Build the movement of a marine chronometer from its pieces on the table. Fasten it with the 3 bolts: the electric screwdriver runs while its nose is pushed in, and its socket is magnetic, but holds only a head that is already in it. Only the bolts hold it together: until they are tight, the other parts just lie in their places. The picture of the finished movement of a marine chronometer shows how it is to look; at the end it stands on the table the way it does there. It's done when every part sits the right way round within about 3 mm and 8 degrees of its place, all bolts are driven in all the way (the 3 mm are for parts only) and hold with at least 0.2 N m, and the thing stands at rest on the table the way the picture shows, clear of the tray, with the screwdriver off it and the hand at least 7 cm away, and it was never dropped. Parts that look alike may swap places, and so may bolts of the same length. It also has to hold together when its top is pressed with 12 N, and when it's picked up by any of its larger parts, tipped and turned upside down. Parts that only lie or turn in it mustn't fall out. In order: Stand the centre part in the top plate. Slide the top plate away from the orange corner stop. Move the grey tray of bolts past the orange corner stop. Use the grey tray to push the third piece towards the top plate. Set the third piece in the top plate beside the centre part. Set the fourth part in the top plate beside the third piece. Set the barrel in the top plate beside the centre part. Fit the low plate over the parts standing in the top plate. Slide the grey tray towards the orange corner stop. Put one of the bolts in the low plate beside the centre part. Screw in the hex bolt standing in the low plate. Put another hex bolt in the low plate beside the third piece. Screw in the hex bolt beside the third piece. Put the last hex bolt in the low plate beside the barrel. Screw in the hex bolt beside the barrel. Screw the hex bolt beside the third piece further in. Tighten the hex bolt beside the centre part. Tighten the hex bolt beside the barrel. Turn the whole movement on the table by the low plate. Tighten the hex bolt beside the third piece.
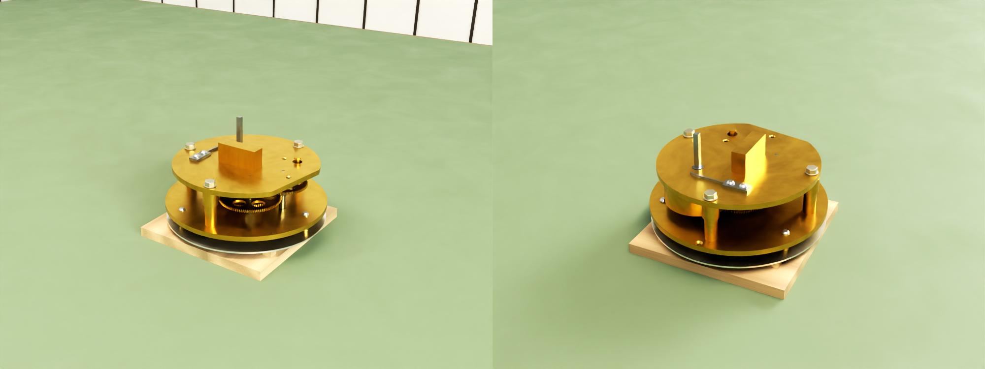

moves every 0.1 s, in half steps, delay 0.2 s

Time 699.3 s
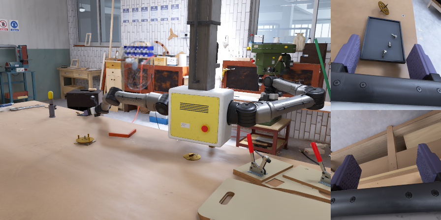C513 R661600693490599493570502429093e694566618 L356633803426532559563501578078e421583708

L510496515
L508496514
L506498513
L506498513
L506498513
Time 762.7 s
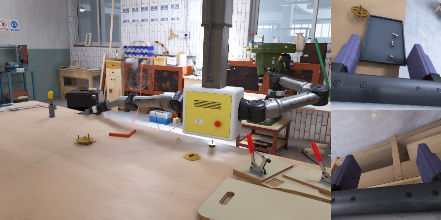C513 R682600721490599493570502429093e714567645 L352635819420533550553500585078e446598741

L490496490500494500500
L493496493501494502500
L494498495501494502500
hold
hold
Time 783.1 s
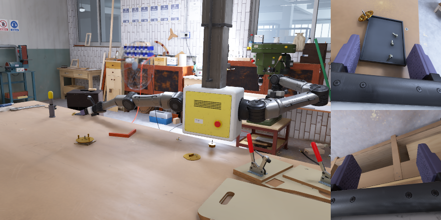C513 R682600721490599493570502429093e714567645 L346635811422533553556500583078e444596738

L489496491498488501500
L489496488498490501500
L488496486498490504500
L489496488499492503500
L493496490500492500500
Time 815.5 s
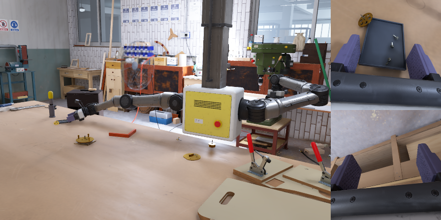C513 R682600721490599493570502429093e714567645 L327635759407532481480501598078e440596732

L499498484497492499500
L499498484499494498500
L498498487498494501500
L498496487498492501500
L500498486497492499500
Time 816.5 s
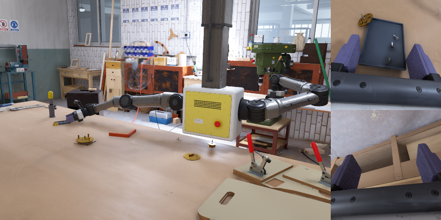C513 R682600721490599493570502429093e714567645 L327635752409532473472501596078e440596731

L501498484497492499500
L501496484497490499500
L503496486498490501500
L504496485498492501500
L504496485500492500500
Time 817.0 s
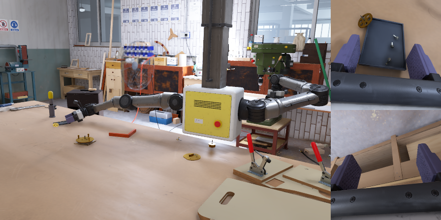C513 R682600721490599493570502429093e714567645 L327635749412533467465501594078e440598731

L503496486500492500500
L503498486497492499500
L503498483497492499500
L505498482498490501500
L506498484498490501500
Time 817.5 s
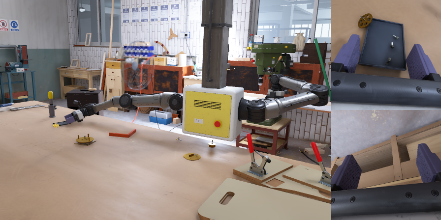C513 R682600721490599493570502429093e714567645 L327634746413533462460500592078e440596731

L505498487499492498500
L504498488499492498500
L505498487499492498500
L504498485498492501500
L505498487497490499500
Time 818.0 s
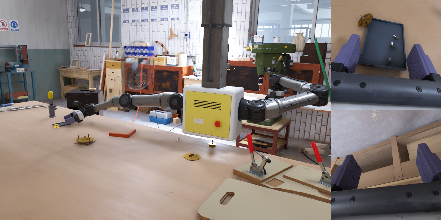C513 R682600721490599493570502429093e714567645 L328634742417533456453500588078e440596731

L505498487497490499500
L505498487
L506498488500496500500
L508496490500494500500
L506496488
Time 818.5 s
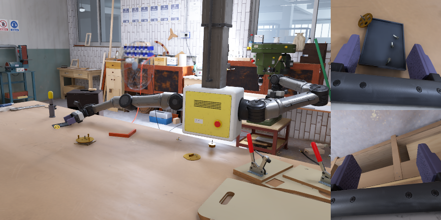C513 R682600721490599493570502429093e714567645 L330635738419532450448501585078e440596731

L507498485
L507498485499496498500
L506496488
L508496490
L508496490
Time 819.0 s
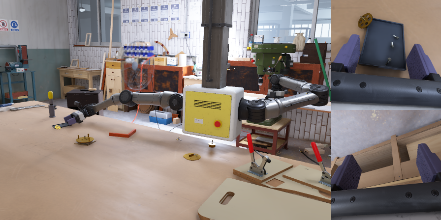C513 R682600721490599493570502429093e714567645 L331635736420532449446500584078e440590732

L506498488
L508498487
L508498487
L508496490
L508496490
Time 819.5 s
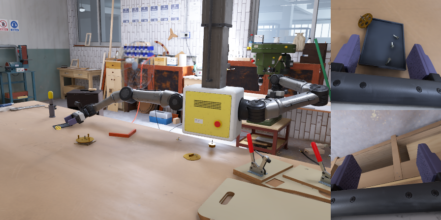C513 R682600721490599493570502429093e714567645 L333634733420533449446500584078e440584733

L506498491
L508498490
L506498488
L508498487
L506498488
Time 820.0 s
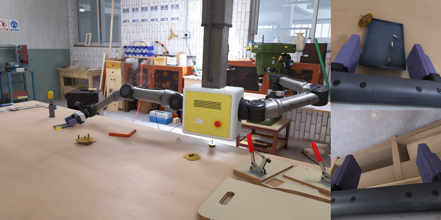C513 R682600721490599493570502429093e714567645 L334634731420533449446500584078e441580734

L506496488
L508498487
L508498487
L509498489e499490496
Re500500500 L508498490
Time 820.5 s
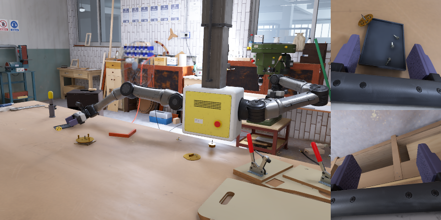C513 R682600721490599493570502429093e714567645 L336634728420533449446500584078e442576734

hold
L502494496
hold
hold
hold
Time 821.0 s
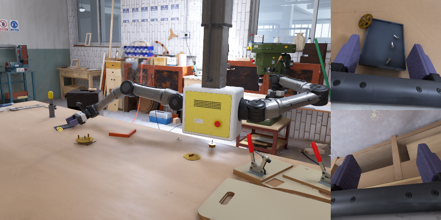C513 R682600721490599493570502429093e714567645 L338635726421533449446500584078e442574734

hold
hold
hold
hold
hold
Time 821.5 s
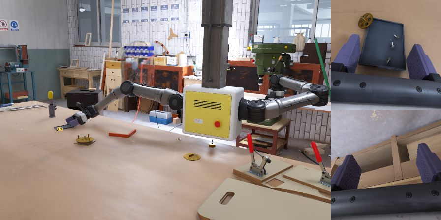C513 R682600721490599493570502429093e714567645 L338635726421533449446500584078e442574734

hold
hold
hold
hold
hold
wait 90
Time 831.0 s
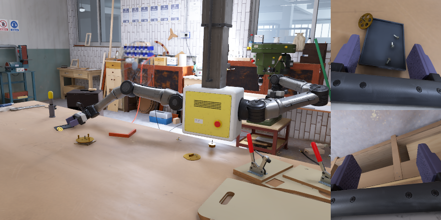C513 R682600721490599493570502429093e714567645 L338635726421533449446500584078e442574734

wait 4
L500498500
L497498502
L495498503
L495498503
L493498505500502500500
L492498506501502497500
L492500506502502496500
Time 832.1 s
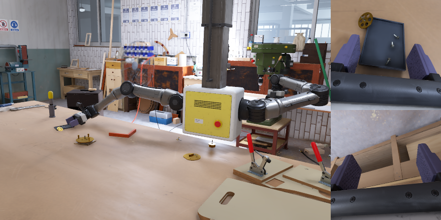C513 R682600721490599493570502429093e714567645 L338635727421533448445501583078e441575733

L493500505502504496500
L493502505502504496500
L493500505502504496500
L493500505
L495498503502502499500
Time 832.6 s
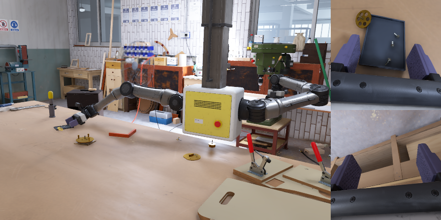C513 R682600721490599493570502429093e714567645 L337636727422536449446501584078e441576733

hold
hold
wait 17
L497500502497502499514
L497500502497502499507
L497500502500502500500
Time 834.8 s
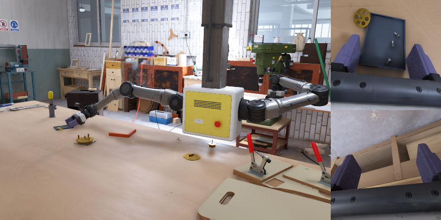C513 R682600721490599493570502429093e714567645 L336636728422538450446500584078e441576733

hold
hold
L502504499501500497500
L500504500501502497500
L498504501501502497500
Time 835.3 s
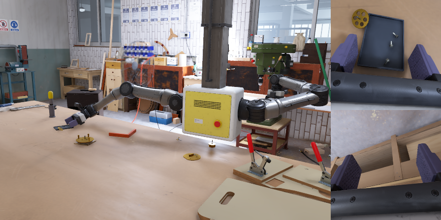C513 R682600721490599493570502429093e714567645 L336636728422538451447501585085e441576733

L499502503502502499500
L501502502
hold
hold
L500500500500500500460
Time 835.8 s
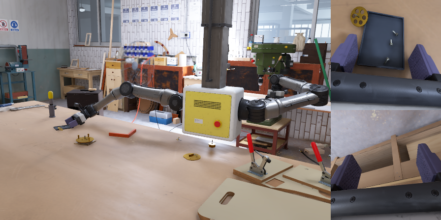C513 R682600721490599493570502429093e714567645 L336637728422540452448501586085e441576733

L500500500500500500460
L500500500500500500460
hold
L497500502502500499460
L498500504502500499490
L498500504500500500490
L498500504500500500490
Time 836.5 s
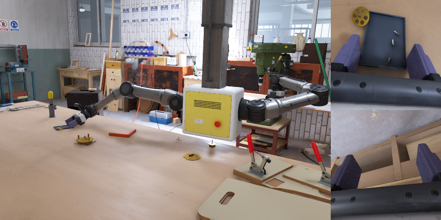C513 R682600721490599493570502429093e714567645 L336637728422540452448501585078e441576732

hold
hold
hold
L498498501
hold
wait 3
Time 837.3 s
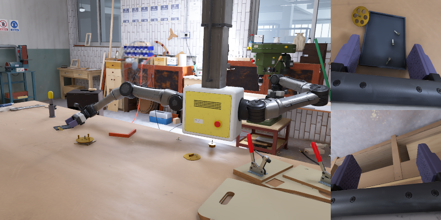C513 R682600721490599493570502429093e714567645 L336637728422540451447501585078e441576732

hold
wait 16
L503498505501502502500
L511498509
L520498518502502499500
L528498522
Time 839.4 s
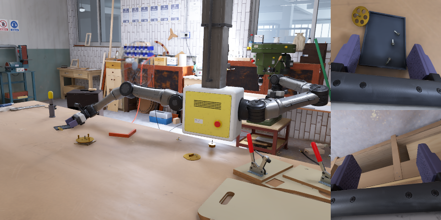C513 R682600721490599493570502429093e714567645 L336637728422540452448501585078e441576733

L532498524503502501500
L534498525
L535498522502502499500
L535498519503502498500
L537498515502504496500
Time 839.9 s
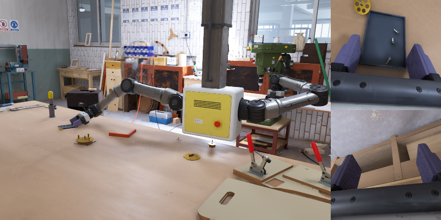C513 R682600721490599493570502429093e714567645 L343637733421540453449500586078e443570734

L540498511504504495500
L541498506
L542500500504502495500
L541500496502504496500
L543502495501504494500
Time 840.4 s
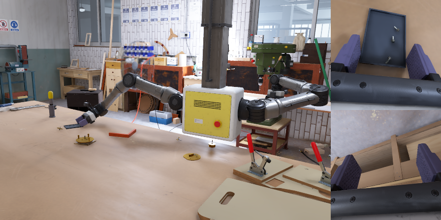C513 R682600721490599493570502429093e714567645 L353637735421543457452499588077e446561736

L541502493501504494500
L541502493502504496500
L543502492502502496500
L543504492501502494500
L543504492501502494500e517476507
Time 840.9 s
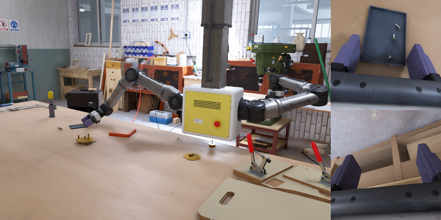C513 R682600721490599493570502429093e714567645 L362637734420547463457499590078e450552736

L544504494503502493500
L546504492503502493500
L546504492501502494500
L546504492501502494500
L547500494500502493500
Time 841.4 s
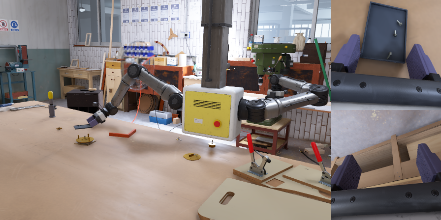C513 R682600721490599493570502429093e714567645 L372637733421551467461498592078e454545737

L547500494500502493500
L544500494501502494500
L539506493501504494460
L534504493502504496460
L493498500501498502460
